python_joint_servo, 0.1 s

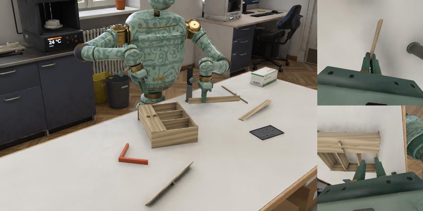R joints 88 56 -78 111 119 -95 -16, 485 -212 186, 8 27 -96, -98 -13 -12, 26. L joints 54 28 -52 103 105 -136 7, 474 145 72, 0 -3 -100, -99 17 0, 4. Torso joints 281. Base. Camera 2042 -697 834, -86 31 -41, 34 94 0
right.servo_j([1.539, 0.980, -1.361, 1.941, 2.074, -1.651, -0.278])
right.gripper.move(0.026)
left.servo_j([0.948, 0.481, -0.900, 1.794, 1.831, -2.380, 0.121])
left.gripper.move(0.004)
torso.move(0.281)
base.move(0.000, 0.000, 0.000)

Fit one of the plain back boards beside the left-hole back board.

right.servo_j([1.445, 1.007, -1.256, 1.951, 2.041, -1.425, -0.393])
right.gripper.move(0.029)
left.servo_j([1.045, 0.435, -0.888, 1.724, 1.898, -2.353, 0.318])
left.gripper.move(0.000)
